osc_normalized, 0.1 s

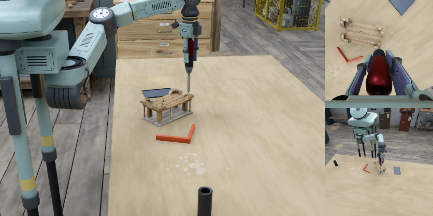R 658 424 254, 0 0 -100, 61 79 0, 35. Base. Camera 477 -1224 760, 4 91 -41, 100 -4 0

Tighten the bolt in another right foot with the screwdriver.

[0.000, 0.000, 0.000, 0.000, 0.000, 0.000, 1.00, 0.000, 0.000, 0.000]
